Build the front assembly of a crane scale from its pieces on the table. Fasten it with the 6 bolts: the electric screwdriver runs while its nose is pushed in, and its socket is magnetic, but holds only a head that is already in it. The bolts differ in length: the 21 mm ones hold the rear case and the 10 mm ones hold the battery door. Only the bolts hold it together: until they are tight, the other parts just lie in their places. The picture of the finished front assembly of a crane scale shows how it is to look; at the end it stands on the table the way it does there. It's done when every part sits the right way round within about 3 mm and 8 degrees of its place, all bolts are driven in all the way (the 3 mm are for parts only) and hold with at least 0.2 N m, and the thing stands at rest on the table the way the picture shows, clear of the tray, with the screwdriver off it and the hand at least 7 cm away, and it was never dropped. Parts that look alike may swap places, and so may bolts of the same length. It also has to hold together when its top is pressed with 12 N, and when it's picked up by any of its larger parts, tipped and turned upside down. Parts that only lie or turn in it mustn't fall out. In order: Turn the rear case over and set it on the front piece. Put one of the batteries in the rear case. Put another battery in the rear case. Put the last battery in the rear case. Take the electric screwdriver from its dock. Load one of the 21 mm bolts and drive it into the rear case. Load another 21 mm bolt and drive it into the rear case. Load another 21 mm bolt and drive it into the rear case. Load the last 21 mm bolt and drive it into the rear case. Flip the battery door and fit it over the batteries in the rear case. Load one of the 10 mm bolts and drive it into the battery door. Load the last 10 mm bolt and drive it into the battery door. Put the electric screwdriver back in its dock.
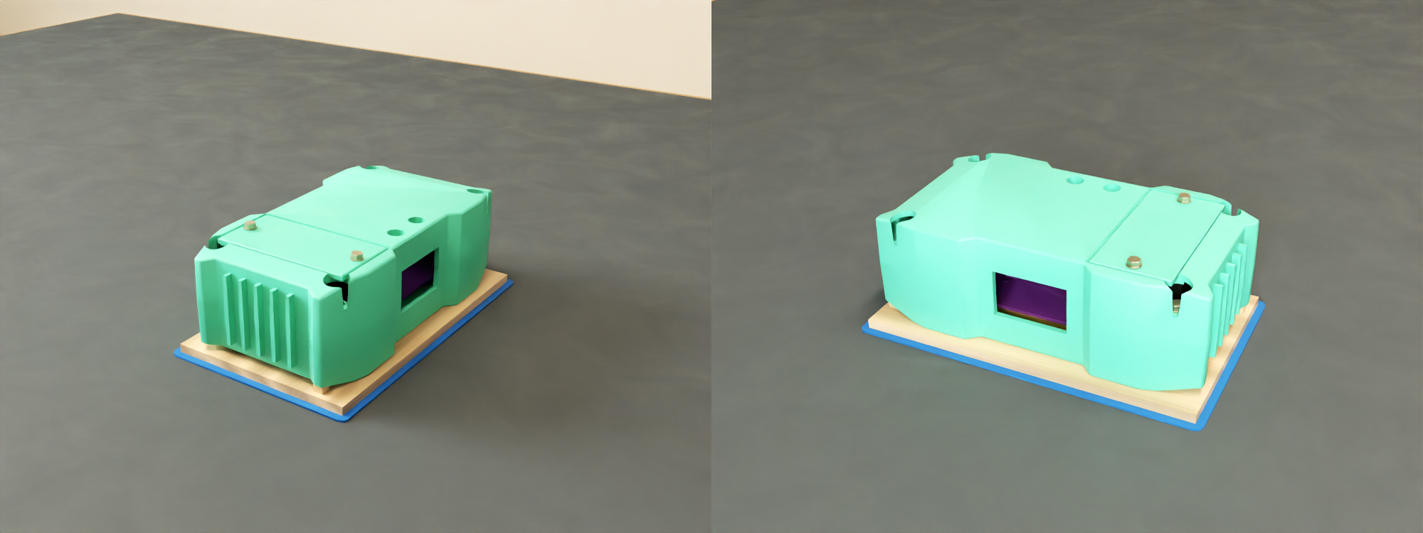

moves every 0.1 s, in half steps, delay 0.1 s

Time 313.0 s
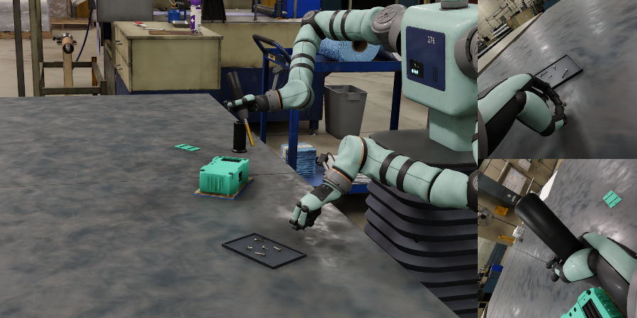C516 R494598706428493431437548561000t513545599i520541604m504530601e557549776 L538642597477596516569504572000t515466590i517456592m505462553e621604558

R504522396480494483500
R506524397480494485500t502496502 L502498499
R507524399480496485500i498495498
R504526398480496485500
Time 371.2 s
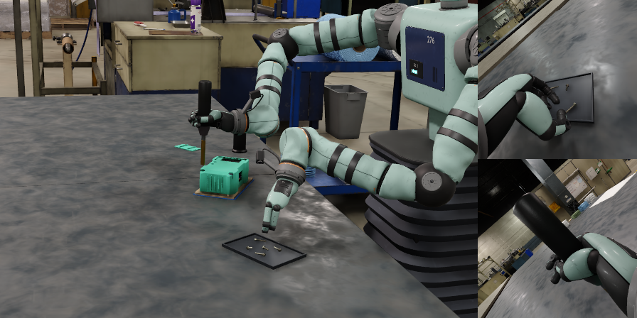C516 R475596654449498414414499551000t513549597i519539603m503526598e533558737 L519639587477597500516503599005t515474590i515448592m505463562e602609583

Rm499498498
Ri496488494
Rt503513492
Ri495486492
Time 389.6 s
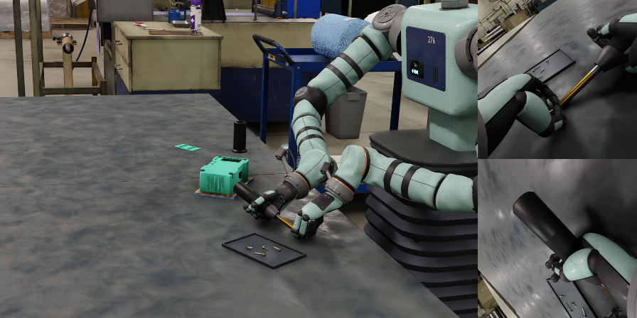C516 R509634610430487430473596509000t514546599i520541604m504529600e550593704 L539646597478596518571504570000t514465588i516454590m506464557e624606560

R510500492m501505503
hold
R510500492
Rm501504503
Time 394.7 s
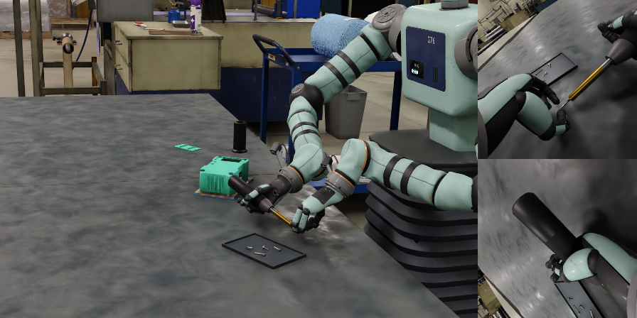C516 R506632614429486431473596508000t513545599i520542605m504529601e548591708 L539643598478596518571503570005t515474590i515448591m505463562e623605559

Rm500504502
Rt502496502m500505503
hold
Ri499496498m500503502
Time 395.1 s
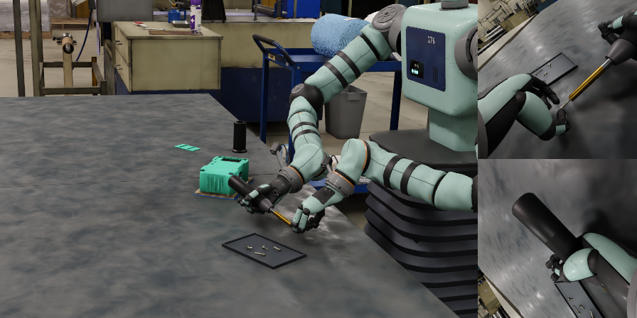C516 R506632614429486431473596508000t513545599i520542605m504530601e548591708 L539643598478596518571503570005t515474590i515448591m505463562e623605559

Rm500502501
hold
R500492506503500501500i498497499
R497482518506498506500m500502502
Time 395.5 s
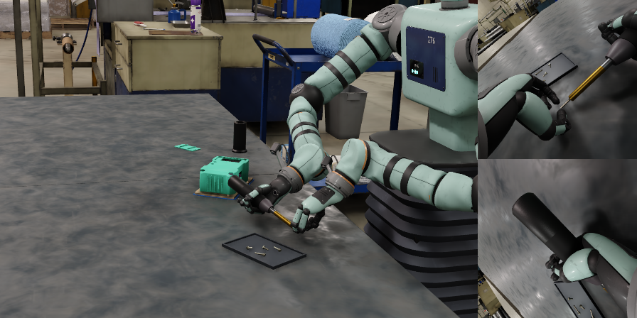C516 R506632614429486431473596508000t513545599i520541604m504530600e548591708 L539643598478596518571503570005t515474590i515448591m505463562e623605559

R493468536512498511500
R488454559519498519500e474472550
R485440576523496526500 L500492506501502502500
R485434583526496529500 L495484516501506502500
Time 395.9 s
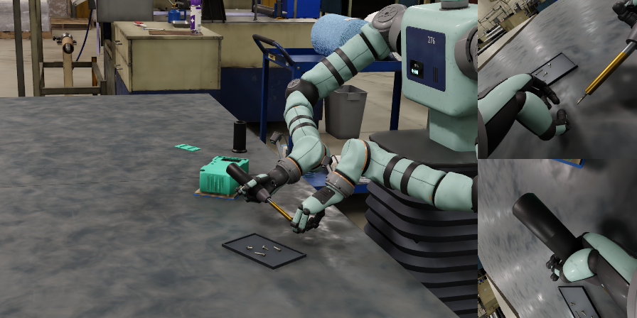C516 R504626621431486429464592516000t513544600i519542605m504530601e544588715 L539643597478596518571503570005t515474590i515448591m505463562e623605559

R486430587530496532500 L489474531501510504500
R491430587530496534500 L481464552504516507500
R495430588531496536500 L474460574507522508500e457500516
R496430590533496536500t502498502 L468468588509528510500
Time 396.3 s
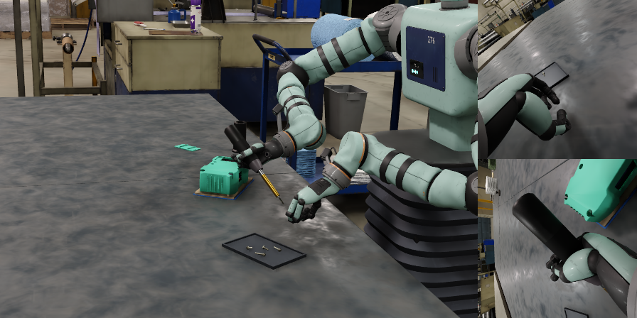C516 R501612640437487423444576533000t513544600i519542605m504530601e539578732 L536638604476595521576504565005t515474590i515448591m505463562e620605561

R494432590533496537500i499497499 L463478594509530510500
R496438590533496537500 L465482593511532509500e444492522
R500444589533496537500e512434568 L467484593511532509500
R503450585533496537500 L467484593513532508500
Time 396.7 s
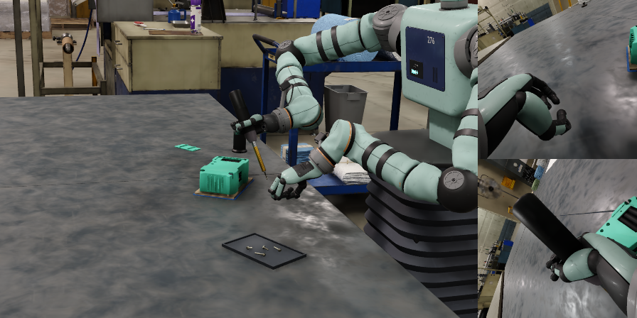C516 R500598659443490418425548546000t513544600i520542605m504530601e539566749 L528633625476591533588506547005t515474590i515448591m505463562e608605566

R506454582533496537500 L465482593513532508500
R506468576532496534500 L463482592513530508500e440480530
R503484562526496529500 L463482592515530508500
R502502539516496518500 L465482587515530506500
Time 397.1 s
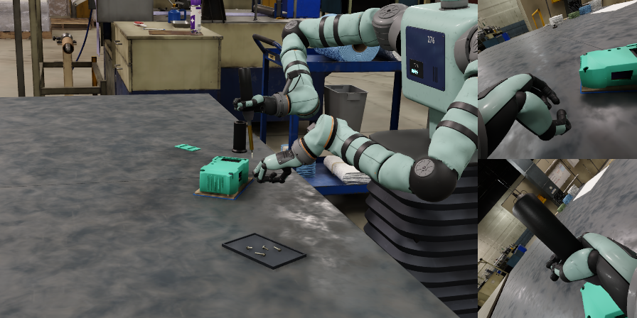C516 R501590677448497415415514551000t513544600i520543605m504530601e545553763 L520630646480587546596508525005t515474590i515448591m505463562e596602573

R503512516506498506500 L469484578512528504500
R503508503 L477488558509520503500
Rm500501501 L486490534507512502500
R504494499 L496492514
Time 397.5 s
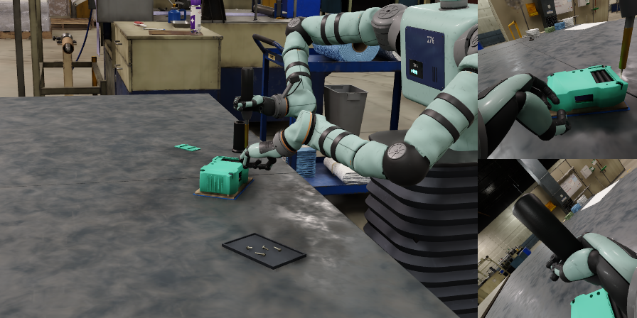C516 R501592683449498414414503551000t513544600i520543605m504530601e547552766 L513627663488582556599510507005t515474590i515448591m505463562e586597581

Rt502499501
L502496499
Le495494497
hold
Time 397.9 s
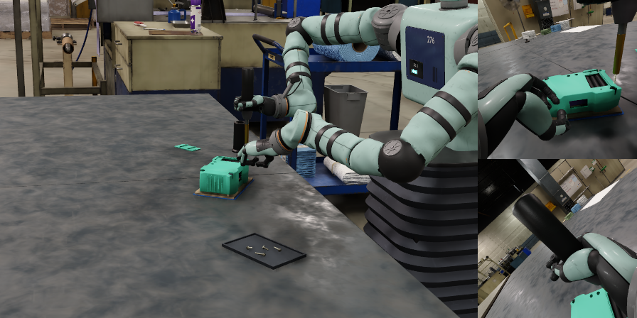C516 R501592683449498414414503551000t513544600i520543605m504530601e547552766 L512627665489581557599510505005t515474590i515448591m505463562e584596582

Rt503499501
hold
hold
hold
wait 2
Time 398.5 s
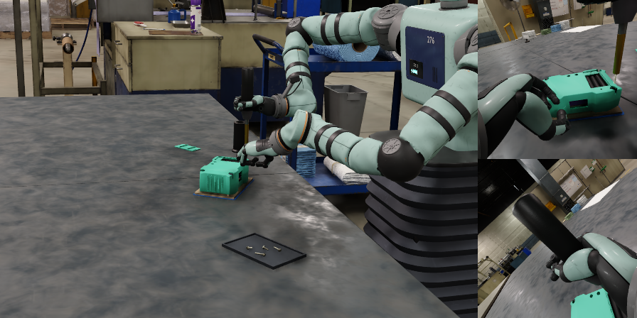C516 R501592683449498414414503551000t513544600i520543605m504530601e547552766 L512627665489581557599510505005t515474590i515448591m505463562e584596581

Ri499497499
Rm500501500
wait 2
Rm500502501
Rt504499501
Rm500501501
hold
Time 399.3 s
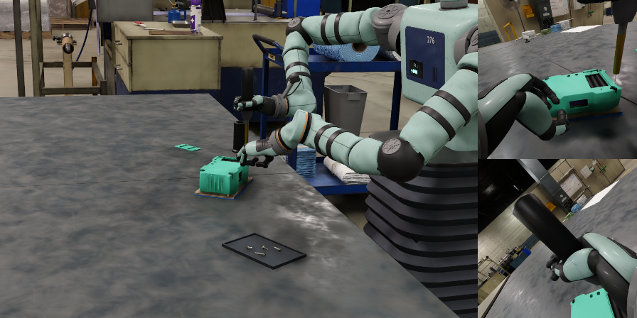C516 R501592683449498414414503551000t513544600i520543605m504531601e547552766 L512627665489581557599510505005t515474590i515448591m505463562e584596581

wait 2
Rm500500499
hold
Rm500501500
hold
Rm500501501
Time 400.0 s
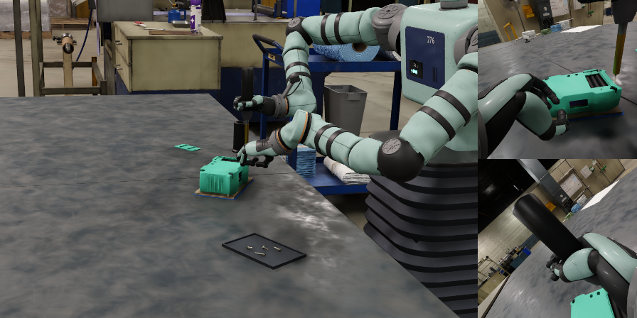C516 R501592683449498414414503551000t513544600i520543605m504530600e547552766 L512627665489581557599510505005t515474590i515448591m505463562e584596581

Ri499497499
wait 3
Rt502500500
hold
hold
Rm500501501
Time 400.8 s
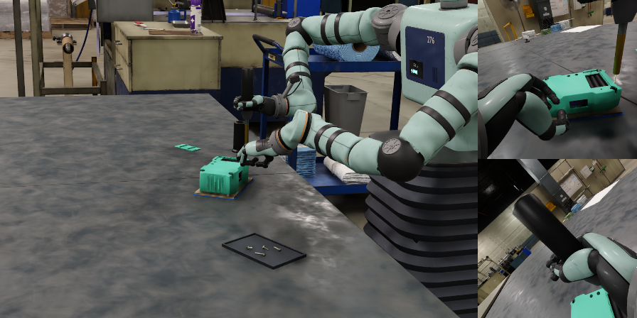C516 R501592683449498414414503551000t514543600i520544605m504531601e547552766 L512627665489581557599510505005t515474590i515448591m505463562e584596581

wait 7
Rt502501500
hold
hold
hold
Rm500502501
hold
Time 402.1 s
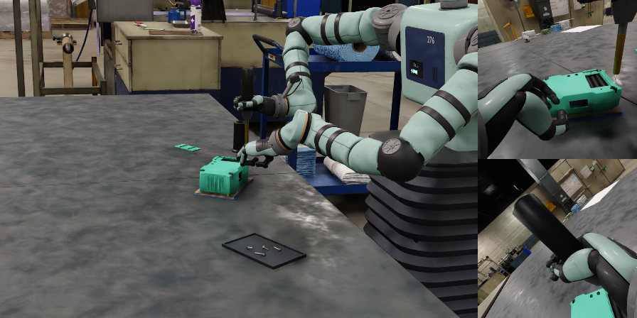C516 R501592683449498414414503551000t513543600i520544605m504531601e547552766 L512627665489581557599510505005t515474590i515448591m505463562e584596581

Rm500502502
Rm500501501
hold
hold
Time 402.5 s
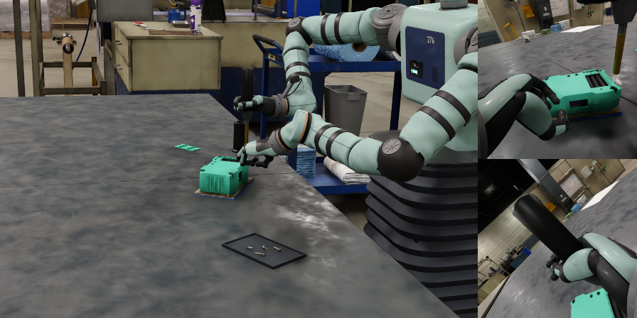C516 R501592683449498414414503551000t513544600i520544605m504531601e547552766 L512627665489581557599510505005t515474590i515448591m505463562e584596581

hold
hold
hold
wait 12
Rt501501500
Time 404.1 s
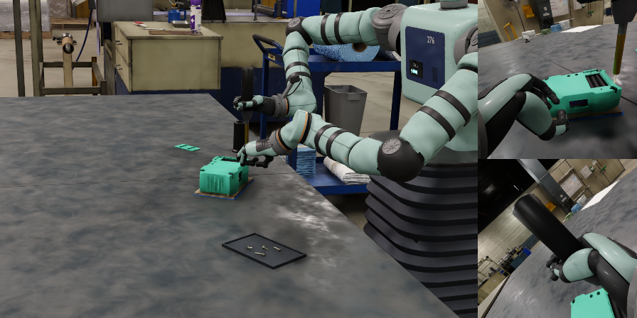C516 R501592683449498414414503551000t514543600i520544605m504531601e547552766 L512627665489581557599510505005t515474590i515448591m505463562e584596581

hold
hold
hold
hold
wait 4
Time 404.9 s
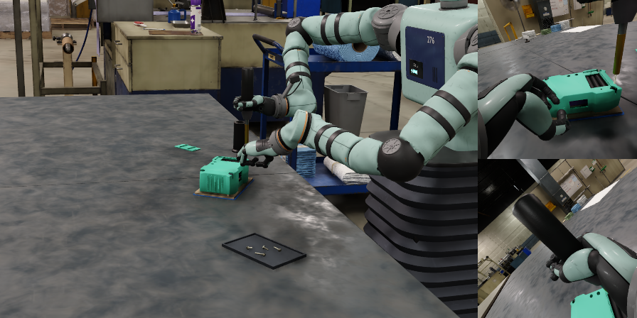C516 R501592683449498414414503551000t514543600i520544605m504531601e547552766 L512627665489581557599510505005t515474590i515448591m505463562e584596581

hold
hold
hold
hold
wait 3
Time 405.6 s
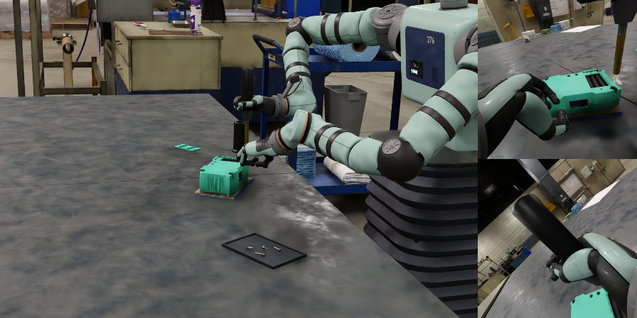C516 R501592683449498414414503551000t514543600i520544605m504531601e547552766 L512627665489581557599510505005t515474590i515448591m505463562e584596581

Rt501502500
hold
R501498497
R501502497
R504508499
R504510499
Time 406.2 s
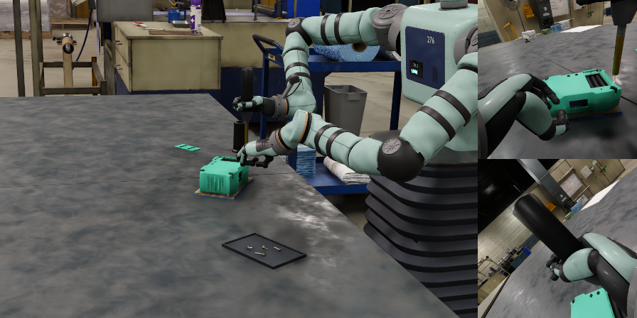C516 R501592683449498414414503551000t514543600i520544605m504531601e547552766 L512627665489581557599510505005t515474590i515448591m505463562e584596581

R502510499
R502510499
R504508499t501502499
R502508499m500502501
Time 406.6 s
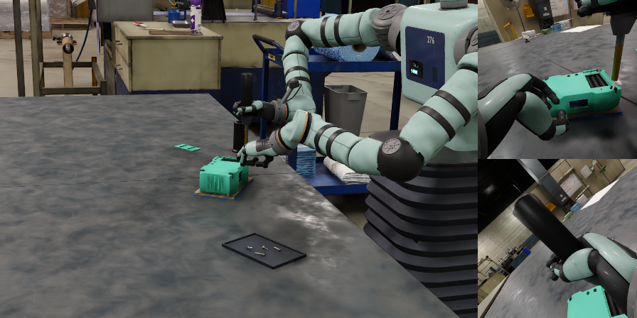C516 R501595683449498414414503551000t514543600i520544605m504531601e547555765 L512627665489581557599510505005t515474590i515448591m505463562e584596581

R502506499
hold
Rm500501501
hold
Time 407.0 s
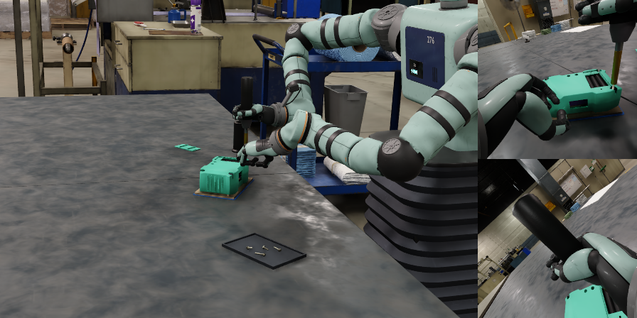C516 R501597683449498414414503551000t513544600i520544605m504531601e547556765 L512627665489581557599510505005t515474590i515448591m505463562e584596581

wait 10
Rt502501500
hold
hold
hold
hold
hold
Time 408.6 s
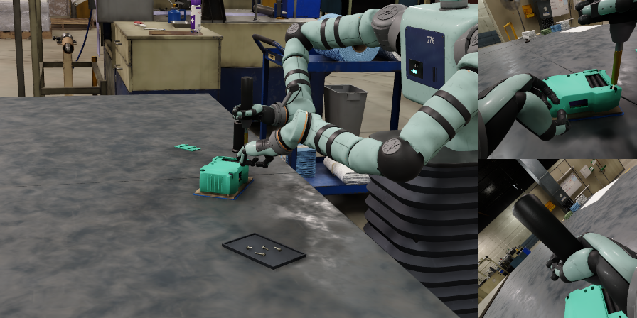C516 R501597683449498414414503551000t513544600i520544605m504531601e547556765 L512627665489581557599510505005t515474590i515448591m505463562e584596581

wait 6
Rt502502500
hold
Rm500502501
hold
hold
hold
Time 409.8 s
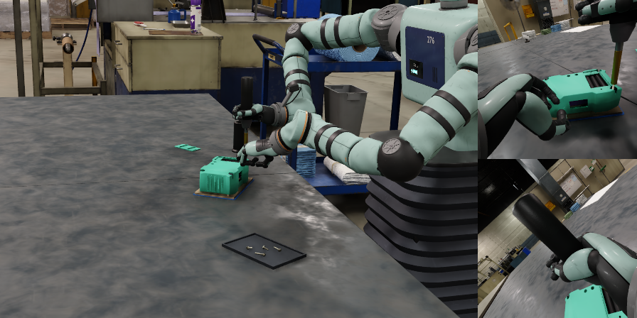C516 R501597683449498414414503551000t513544600i520544605m504532601e547556765 L512627665489581557599510505005t515474590i515448591m505463562e584596581

Rt503502499
hold
hold
Rt502501500m500501501
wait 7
Rt503502499
hold
hold
Rt502502500
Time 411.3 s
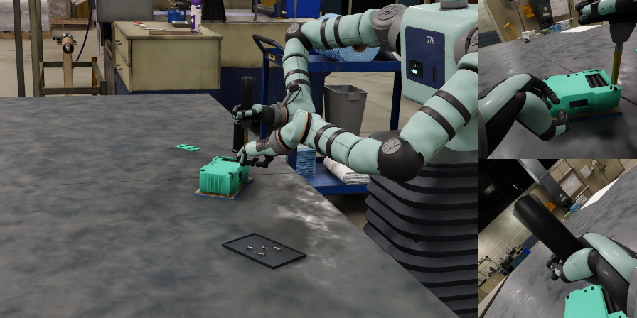C516 R501597683449498414414503551000t513544600i520544605m504531601e547556765 L512627665489581557599510505005t515474590i515448591m505463562e584596581

hold
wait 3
Rt503502499
hold
hold
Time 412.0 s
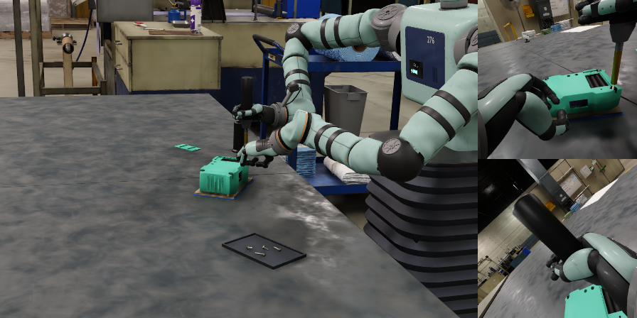C516 R501597683449498414414503551000t513544600i520544605m504531601e547556765 L512627665489581557599510505005t515474590i515448591m505463562e584596581

hold
Rt502502499i499495498
hold
hold
Ri499496499
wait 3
R506494498
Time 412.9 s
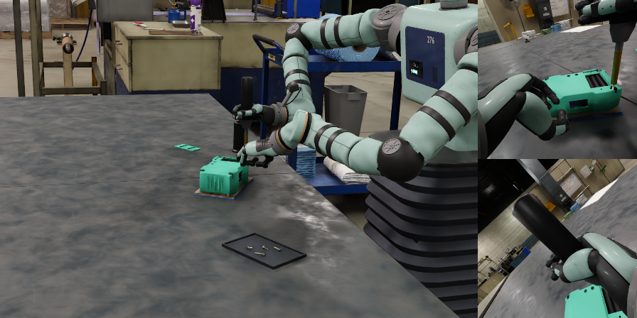C516 R501597683449498414414503551000t513544600i521544606m504531601e547556765 L512627665489581557599510505005t515474590i515448591m505463562e584596581

hold
hold
hold
hold
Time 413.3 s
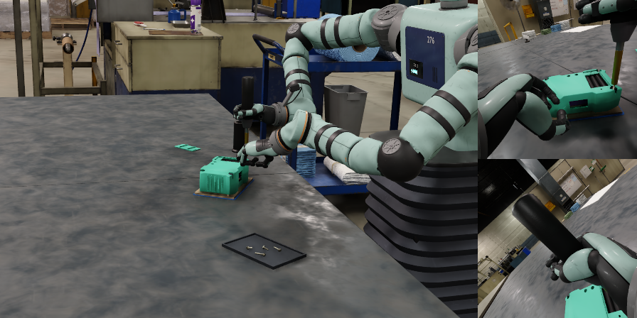C516 R502597683449498414414503551000t513544600i521544606m504531601e547556765 L512627665489581557599510505005t515474590i515448591m505463562e584596581

R504498499t503502500
R504502499
R503504497
hold
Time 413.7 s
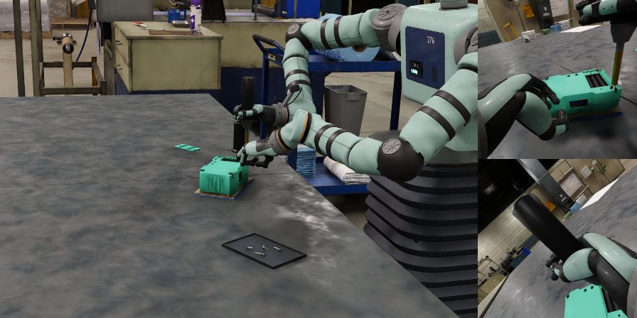C516 R502598683449498414414503551000t514544600i521544606m504531602e547556765 L512627665489581557599510505005t515474590i515448591m505463562e584596581

Ri498495498
hold
hold
hold
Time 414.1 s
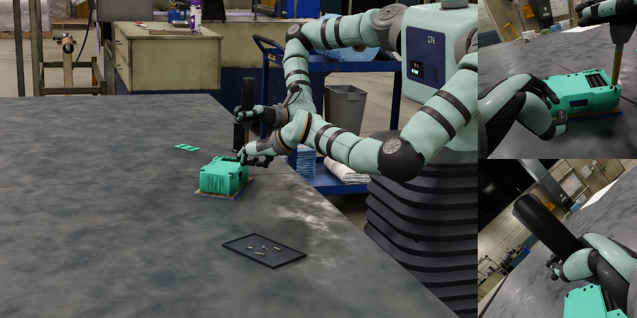C516 R502598682449499414414503551000t514544600i521544605m504532602e547556764 L512627665489581557599510505005t515474590i515448591m505463562e584596581

hold
hold
hold
hold
hold
hold
Rt503503499
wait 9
Rm500502501
hold
Rm500500501
hold
hold
Rm500501500
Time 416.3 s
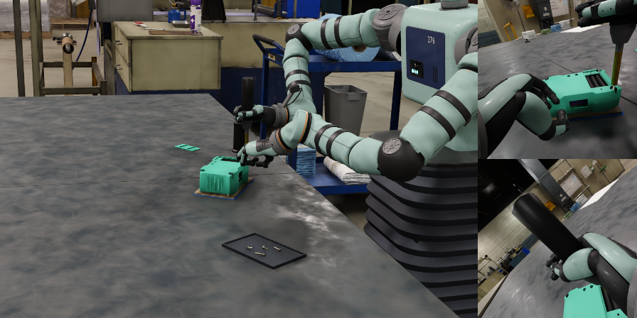C516 R502598682449499414414503551000t514544600i521544605m504532602e547556764 L512627665489581557599510505005t515474590i515448591m505463562e584596581

hold
hold
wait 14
R502496499m500502501
R504492499
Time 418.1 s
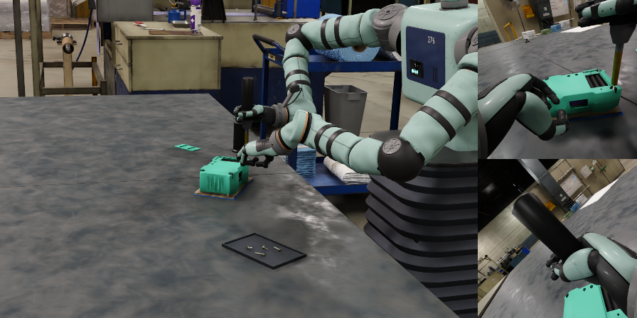C516 R502598682449499414414503551000t514544600i521544605m504532602e547556764 L512627665489581557599510505005t515474590i515448591m505463562e584596581

R504490499m500500501
hold
R501494497501500502500
Rm500501500
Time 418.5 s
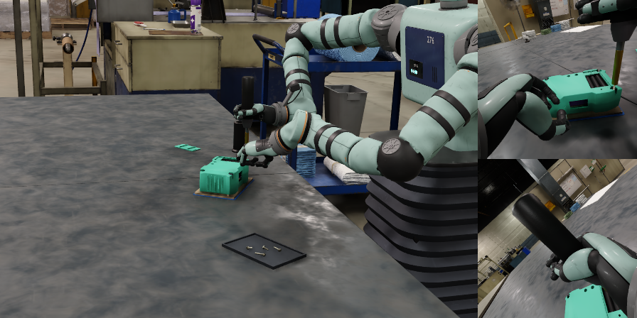C516 R502597683449498414414503551000t514544600i521544605m504532602e547556765 L512627665489581557599510505005t515474590i515448591m505463562e584596581

R504496499
R504496499
R504500499
R502504499
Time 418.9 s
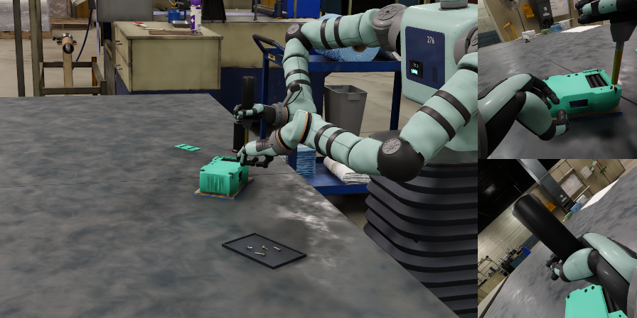C516 R502597682449498414414503551000t514544600i521544605m504532602e547556765 L512627665489581557599510505005t515474590i515448591m505463562e584596581

R502504499
hold
hold
hold
hold
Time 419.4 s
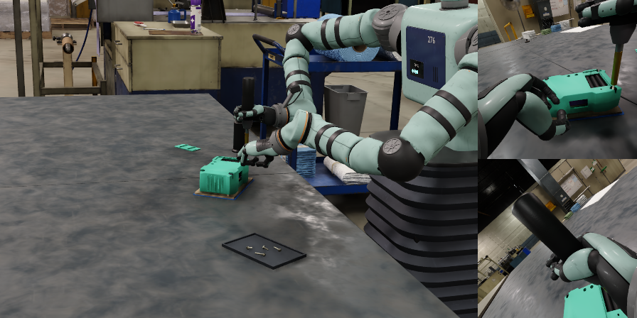C516 R502598682449499414414502551000t514544600i521544605m504532602e547557764 L512627665489581557599510505005t515474590i515448591m505463562e584596581

hold
hold
hold
hold
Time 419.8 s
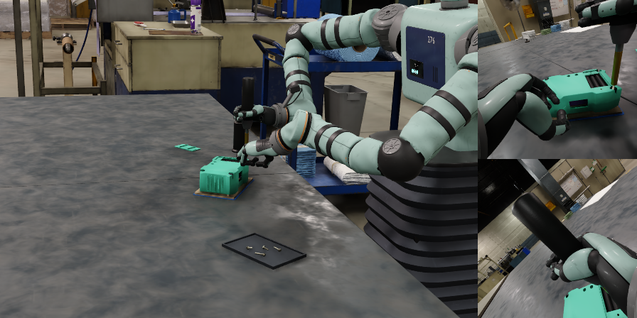C516 R502598682449499414414502551000t514544600i521544605m504532602e547557764 L512627665489581557599510505005t515474590i515448591m505463562e584596581

hold
hold
hold
hold
hold
Ri498494498
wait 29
R504496499
R504492499
R504492499
